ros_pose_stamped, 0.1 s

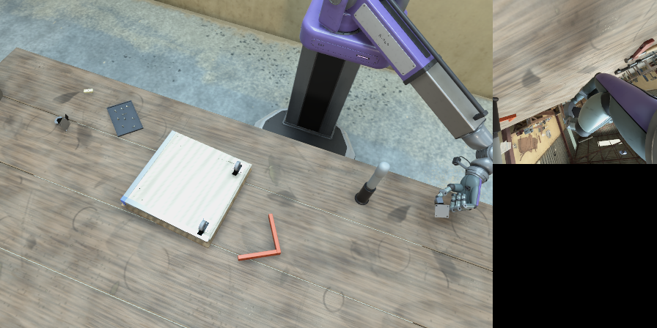R 530 478 107, 64 -77 2, 61 49 -62, 9, tips 13 25 122, 17 66 123, 7 33 70, -8 29 64, -17 31 57. Base. Camera 1231 35 1107, -51 -14 -85, -35 94 5
pose: {position: {x: 0.5305, y: 0.4775, z: 0.1070}, orientation: {x: 0.073, y: 0.696, z: -0.500, w: 0.509}}
gripper: {position: 0.0094}
thumb: {thumb_x: 0.0134, thumb_y: 0.0248, thumb_z: 0.1217}
index: {index_x: 0.0168, index_y: 0.0659, index_z: 0.1229}
middle: {middle_x: 0.0070, middle_y: 0.0326, middle_z: 0.0699}
ring: {ring_x: -0.0076, ring_y: 0.0290, ring_z: 0.0642}
little: {little_x: -0.0168, little_y: 0.0312, little_z: 0.0566}
base: {forward: 0.0000, left: 0.0000, turn_left: 0.000}

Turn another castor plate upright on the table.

pose: {position: {x: 0.5308, y: 0.4761, z: 0.1096}, orientation: {x: 0.002, y: 0.671, z: -0.526, w: 0.523}}
gripper: {position: 0.0000}
thumb: {thumb_x: 0.0162, thumb_y: 0.0468, thumb_z: 0.1148}
index: {index_x: 0.0188, index_y: 0.0437, index_z: 0.1168}
middle: {middle_x: 0.0070, middle_y: 0.0325, middle_z: 0.0702}
ring: {ring_x: -0.0077, ring_y: 0.0291, ring_z: 0.0634}
little: {little_x: -0.0163, little_y: 0.0310, little_z: 0.0574}
